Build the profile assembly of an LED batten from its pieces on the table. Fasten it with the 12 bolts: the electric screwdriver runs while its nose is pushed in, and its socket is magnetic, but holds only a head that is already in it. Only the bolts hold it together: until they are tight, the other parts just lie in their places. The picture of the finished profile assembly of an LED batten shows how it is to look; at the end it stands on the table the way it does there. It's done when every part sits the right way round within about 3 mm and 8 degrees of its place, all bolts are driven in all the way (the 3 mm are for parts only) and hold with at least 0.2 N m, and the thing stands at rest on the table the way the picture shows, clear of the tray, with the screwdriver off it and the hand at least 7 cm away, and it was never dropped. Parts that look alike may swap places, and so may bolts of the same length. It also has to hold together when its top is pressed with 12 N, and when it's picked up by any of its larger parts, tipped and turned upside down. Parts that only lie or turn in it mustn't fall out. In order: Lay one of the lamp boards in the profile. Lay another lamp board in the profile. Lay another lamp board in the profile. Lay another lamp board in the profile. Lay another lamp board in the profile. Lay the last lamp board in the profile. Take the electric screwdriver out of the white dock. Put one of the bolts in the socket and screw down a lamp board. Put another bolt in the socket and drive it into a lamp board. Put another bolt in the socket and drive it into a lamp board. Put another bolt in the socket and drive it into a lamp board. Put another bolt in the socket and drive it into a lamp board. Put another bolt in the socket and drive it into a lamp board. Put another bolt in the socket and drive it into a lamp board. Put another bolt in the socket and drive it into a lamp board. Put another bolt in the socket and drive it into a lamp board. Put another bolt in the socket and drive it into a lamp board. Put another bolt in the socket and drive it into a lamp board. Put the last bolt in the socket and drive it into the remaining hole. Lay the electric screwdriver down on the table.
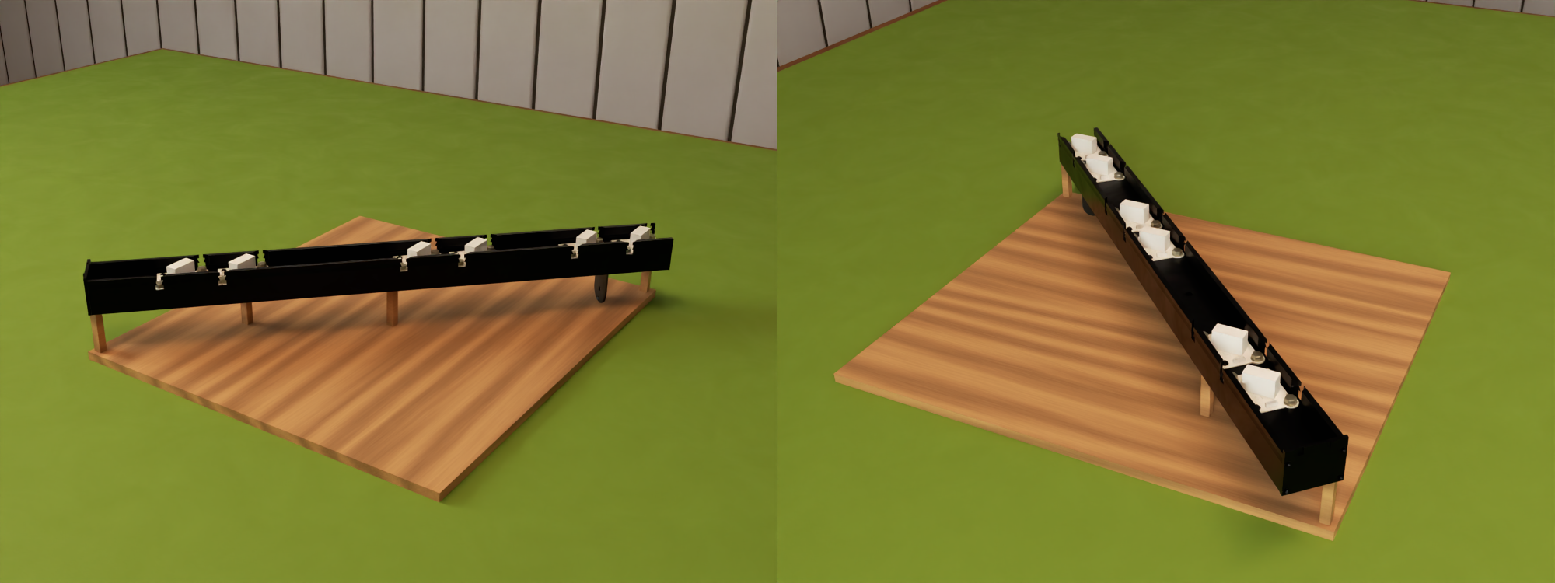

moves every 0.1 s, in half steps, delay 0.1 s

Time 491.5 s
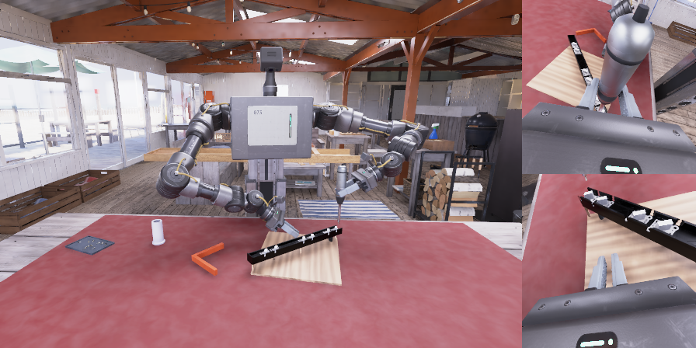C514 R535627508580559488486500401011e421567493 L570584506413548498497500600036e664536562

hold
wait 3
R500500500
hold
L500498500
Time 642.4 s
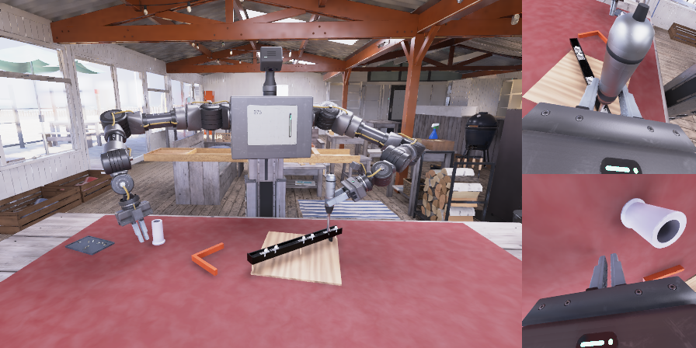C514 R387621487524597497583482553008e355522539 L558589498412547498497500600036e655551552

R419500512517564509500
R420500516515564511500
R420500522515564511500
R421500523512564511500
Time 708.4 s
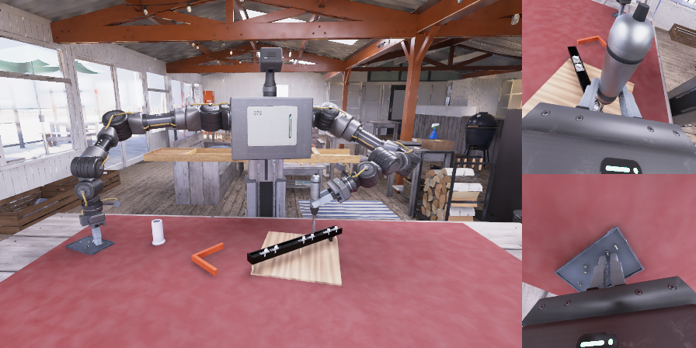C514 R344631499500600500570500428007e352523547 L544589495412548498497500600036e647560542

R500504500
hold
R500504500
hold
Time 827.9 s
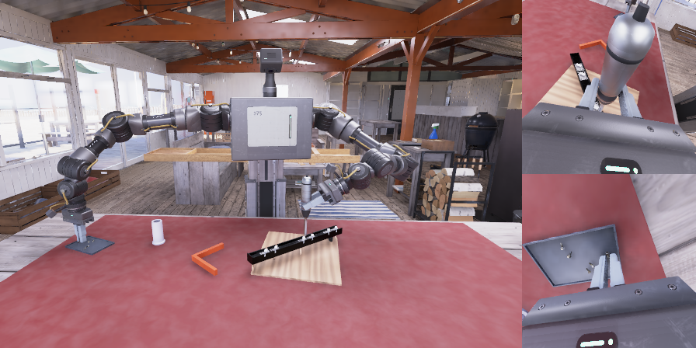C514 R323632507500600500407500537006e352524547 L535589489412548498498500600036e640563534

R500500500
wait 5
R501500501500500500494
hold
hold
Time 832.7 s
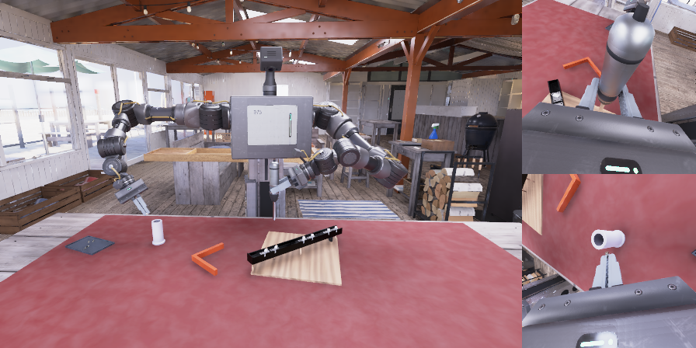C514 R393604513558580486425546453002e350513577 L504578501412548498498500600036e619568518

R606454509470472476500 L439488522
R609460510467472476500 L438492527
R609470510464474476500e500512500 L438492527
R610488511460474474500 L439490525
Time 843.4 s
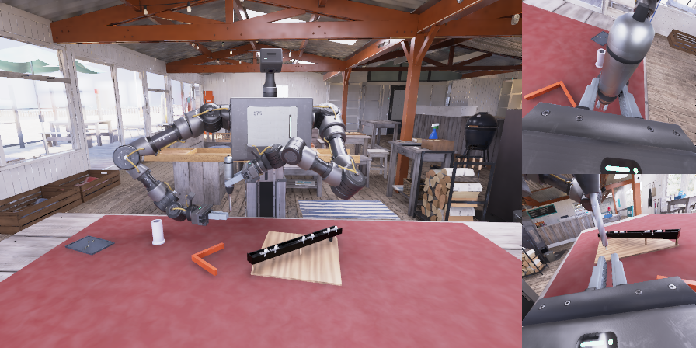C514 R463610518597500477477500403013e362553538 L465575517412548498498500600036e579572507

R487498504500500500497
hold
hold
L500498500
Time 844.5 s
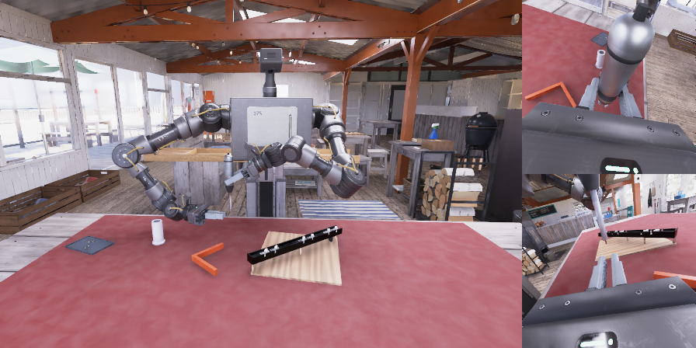C514 R462610519597500477477500403014e362552539 L465574517412548498498500600036e579571506

hold
hold
hold
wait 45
R494500503 L509498498
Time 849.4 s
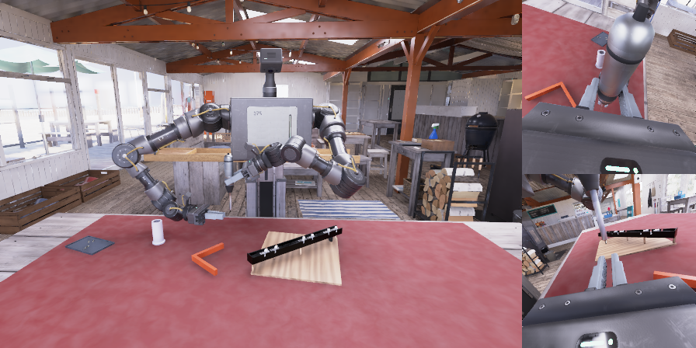C514 R461610518597500477477500403011e362552539 L465574517412548498498500600036e579571506

R484502506500500503500 L525498488
R497504506501498510500 L544498477
R541508498502498517500 L564500466
R584510489503498521500e522514459 L579500459
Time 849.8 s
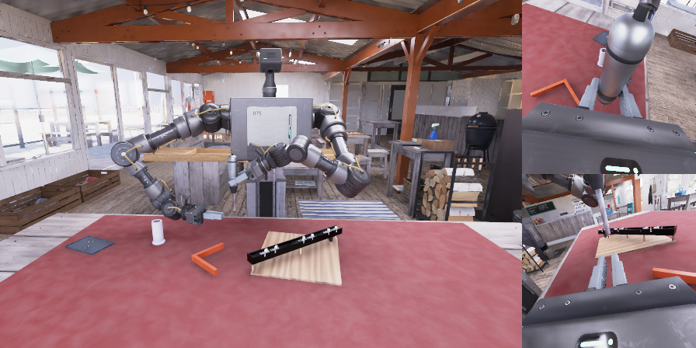C514 R465612519597507478478499403011e361551539 L474575512412548498498500600036e587570507

R604514484506496524500 L587502453
R607514484506496527500 L590502451
R606514485506496527500 L589502452
R606514485504496526500 L587502453
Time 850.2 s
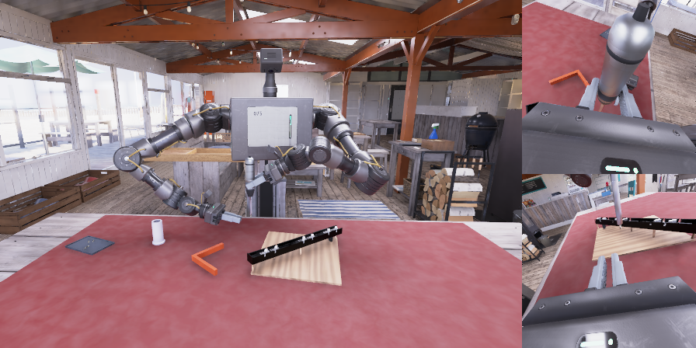C514 R484614516595523480480499402011e369557528 L490575503412548498498500600036e606568511

R606514485504496526500e572538427 L587500453
R606514485506496527500 L589500452
R604514484506498527500 L590500451
R601514484504498526500e603522414 L589502452
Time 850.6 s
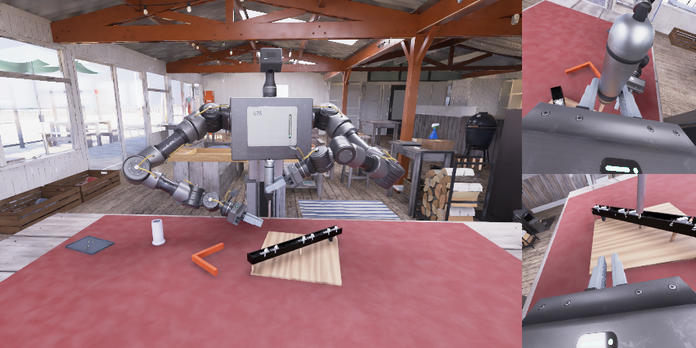C514 R505617512590540484483500402011e385564513 L507576494412548498498499600036e621564517

R606512485504496526500 L589500452
R603516485504496526500 L586502455
R593520486503498524500 L577502460
R577526490503498519500 L562506468
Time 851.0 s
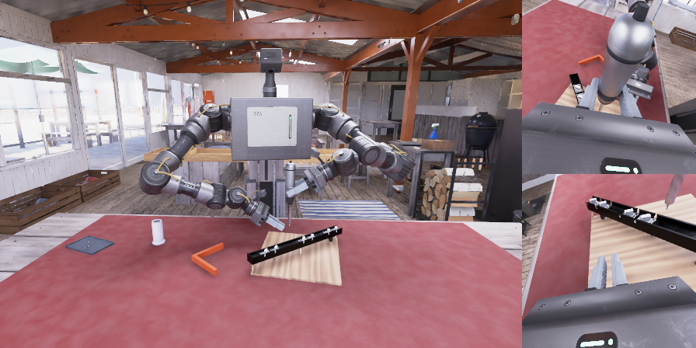C514 R525621509583555487485500401011e408566496 L525576485412548498498500600036e632559522

R560530492 L546510477
R538532495 L528516486
R523526498 L513518494
R513514499 L503514497
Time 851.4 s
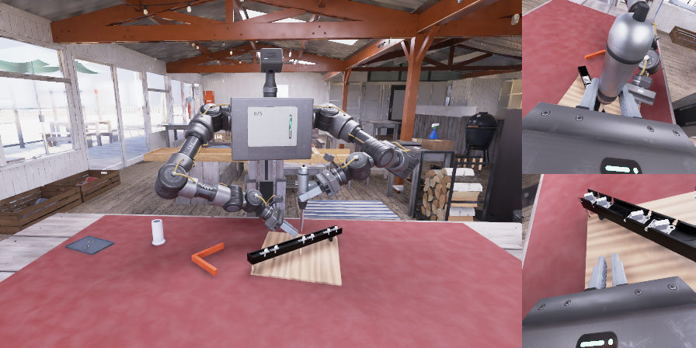C514 R534626508580558488485500401011e420568493 L531579481412548498498500600036e636558525

R506506500
hold
hold
R499500501
hold
L501498501
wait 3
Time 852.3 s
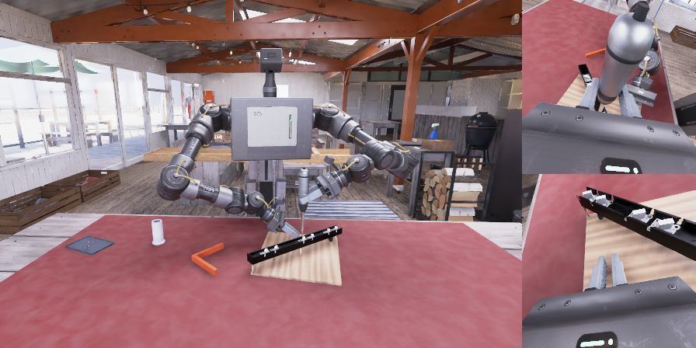C514 R535627508580558488485500401011e421569493 L532580481412548498498500600036e636559525

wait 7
R500502500
R500504500
R500506500
R499506501
R499506501
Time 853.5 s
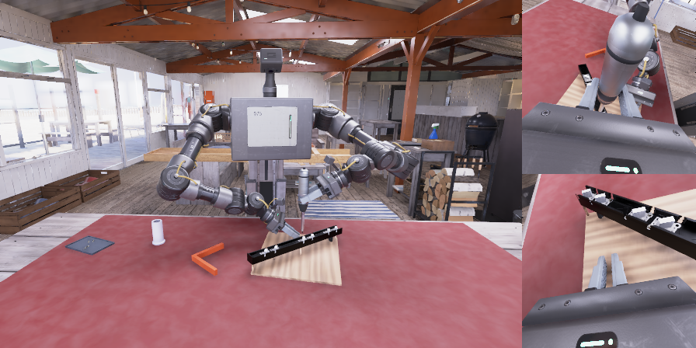C514 R535628508580558488485500401011e421570494 L532580481412548498498500600036e636559525

R500506500
R500506500
R501506501
R500506500
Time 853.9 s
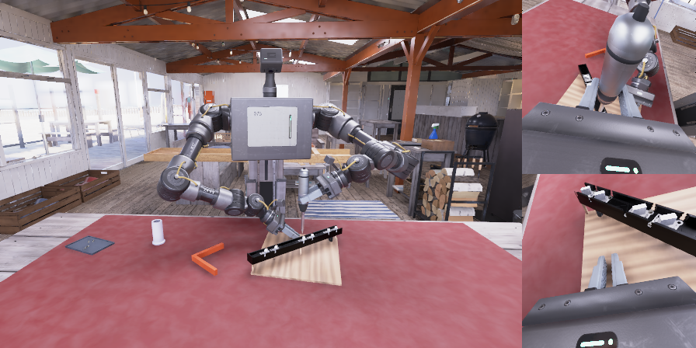C514 R535629508581558488485500401011e421570494 L531580481412548498498500600036e636559525

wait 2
R499506501
hold
Re487526525
R499508501 L500498500
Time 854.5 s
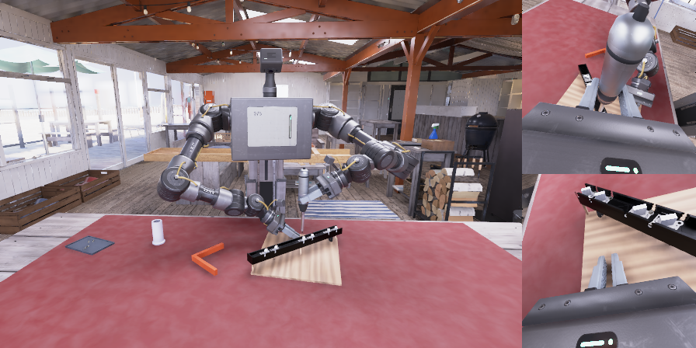C514 R535629508581558488486500401011e420572496 L531580481412548498498500600036e636559525

hold
hold
R499506499
hold
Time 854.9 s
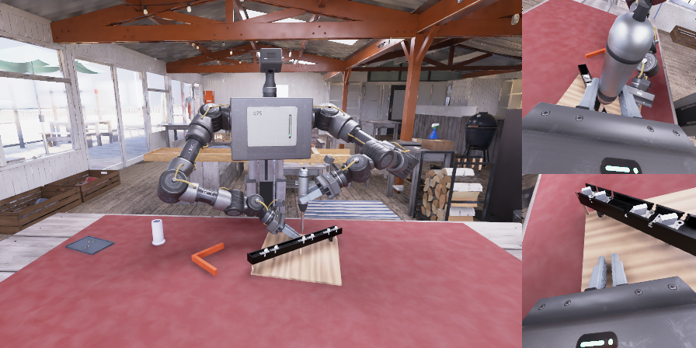C514 R535629508581557488485500401011e419574498 L531580481412548498498500600036e635559525

hold
hold
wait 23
L501502499501500501500
L503508497503500503500
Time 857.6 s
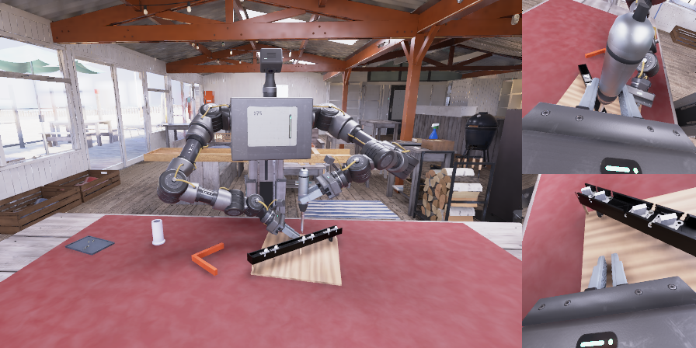C514 R535629508581558488485500401011e419574498 L531580481412548498498499600036e635559525

L507516496507500505500
L510524493510500508500
L510530491510500508500
L508530490508500506500
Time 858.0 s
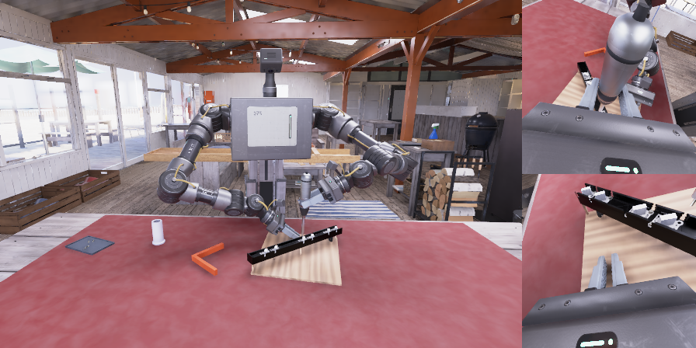C514 R535629508581558488485500401011e419574498 L533585480410544501498494600036e635561527

L505524493506500503500
hold
R499506501
hold
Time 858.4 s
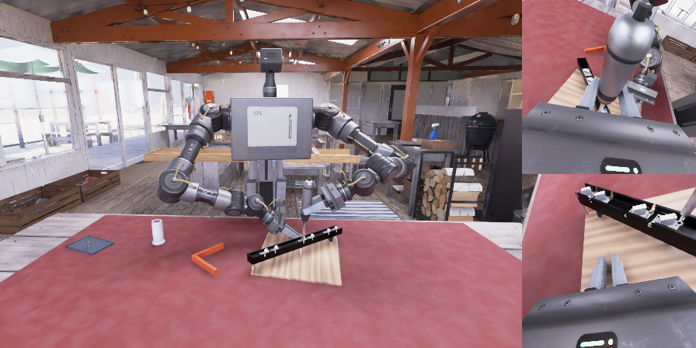C514 R535629508581558488485500401011e419574498 L534588479410543502498491600036e634562527

hold
L500498500501500501500
hold
hold
hold
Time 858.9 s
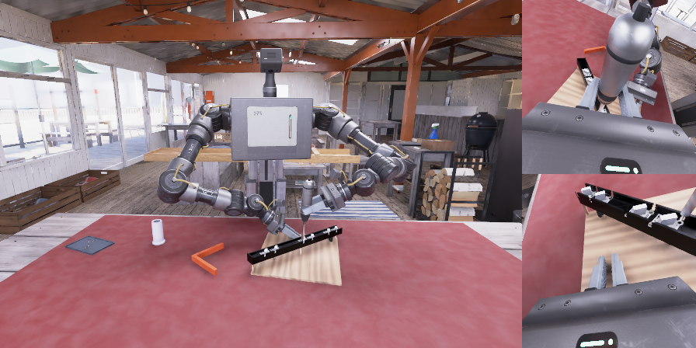C514 R535629508581558488485500401011e419574498 L534588479410543502498491600036e634563527

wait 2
L500500500
L499504499
L500506497
L502504496
L504500496
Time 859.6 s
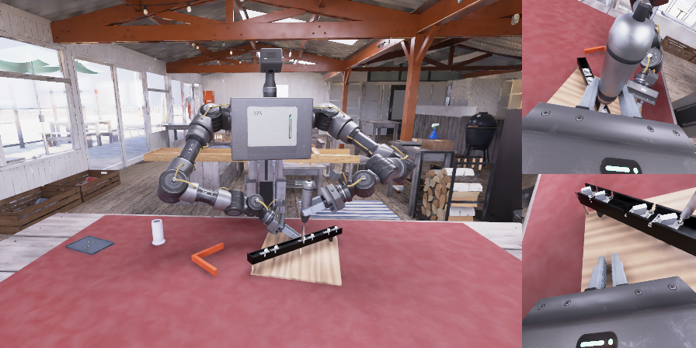C514 R535629508581558488485500401011e419574498 L534589478410543502498491600036e634563527

L504498496
hold
L502500496
hold
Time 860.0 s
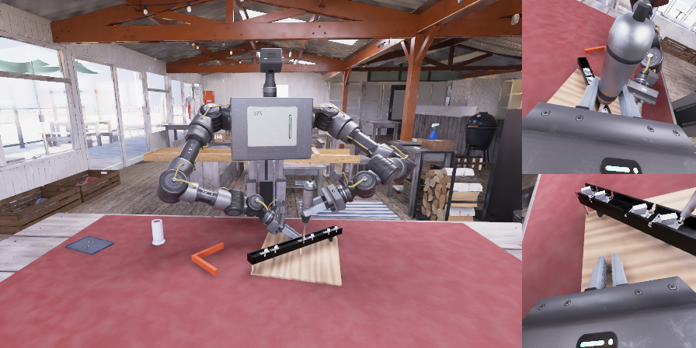C514 R535629508581558488485500401011e419574498 L534589478409542502498490599036e634563527

L500502497
L500502500
L500502503
L495500507494500497500
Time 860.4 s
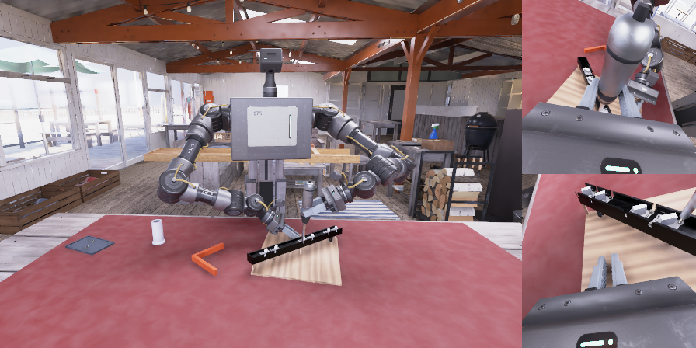C514 R535629508581558488485500401011e419574498 L534590478410543502498491600036e634563527

L492500512492500497500
L492500512493500495500
hold
hold
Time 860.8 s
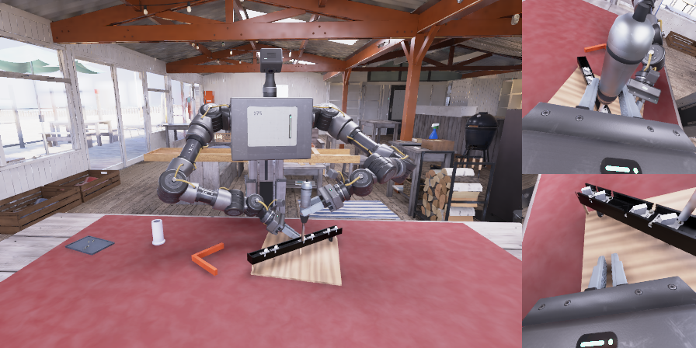C514 R535629508581558488485500401011e419574498 L533590480411545500497495600036e635563528

L500498497
hold
hold
hold
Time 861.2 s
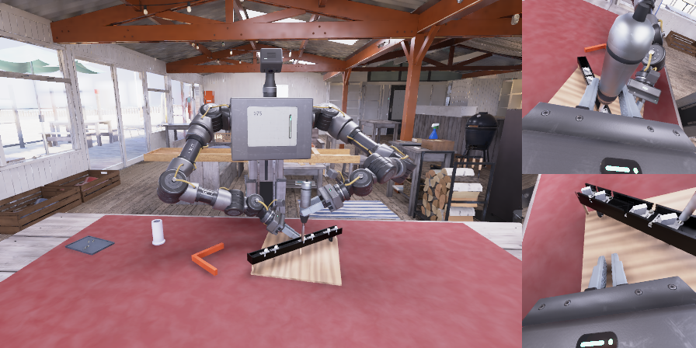C514 R535629508581558488485500401011e419574498 L533590480411545500498495600036e634563527

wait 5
L501500499
hold
hold
L501498499
L503498497
hold
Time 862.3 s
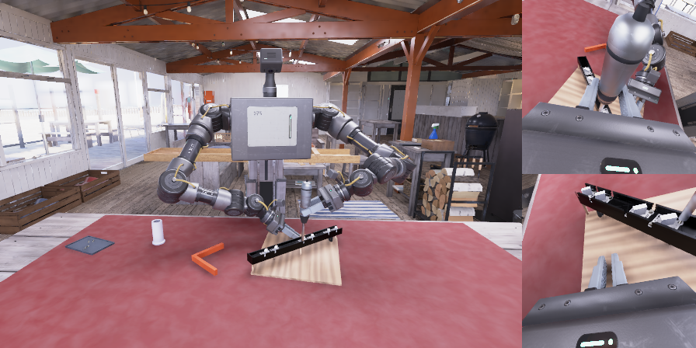C514 R535629508581558488485500401011e419574498 L533590479411545500498494600036e634563527

L502498496499500501500
hold
L500498500500500500500
hold
